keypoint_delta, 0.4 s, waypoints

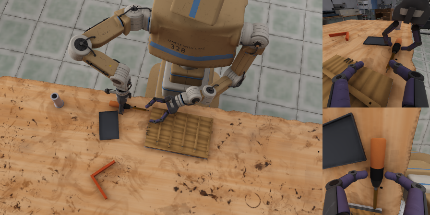R -150 1729 686, -3 99 -13, 19 13 97, 36, tips 0 -27 130, 0 26 131. L -18 1698 638, -89 36 -27, -29 0 96, 60, tips 0 39 146, 0 -38 147. Base. Camera 1742, 2 93 37, 100 -2 0

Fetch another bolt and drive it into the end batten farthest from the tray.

R498504488505508530504496522t500500500i500500500 Lt500500500i500500500 B500500500
